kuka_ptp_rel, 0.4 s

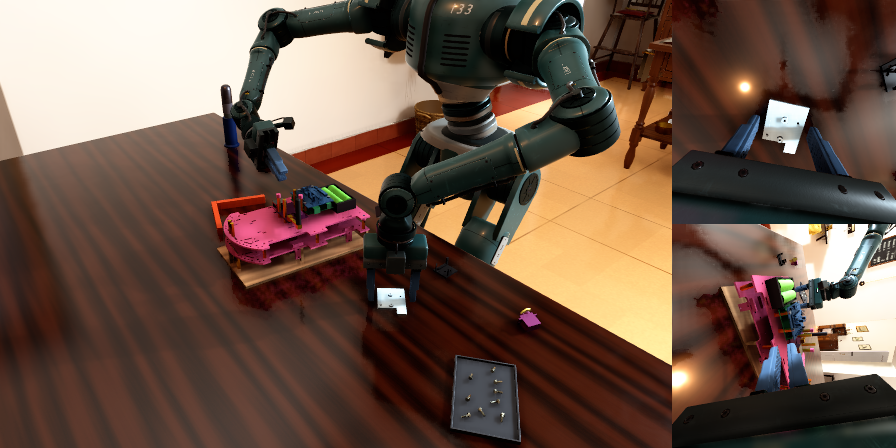R joints 74 59 -109 95 -8 38 156, 446 -142 119, 12 92 -38, 5 37 93, 11. L joints 79 45 -110 91 -99 63 -82, 462 247 17, -1 0 -100, -75 66 0, 66. Torso joints 400. Base. Camera 1030 791 634, -54 -67 -51, -78 62 0

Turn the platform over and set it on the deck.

L: PTP_REL {A1 -0.71, A2 -0.42, A3 -0.11, A4 -0.75, A5 -0.29, A6 -0.63, A7 -0.10}
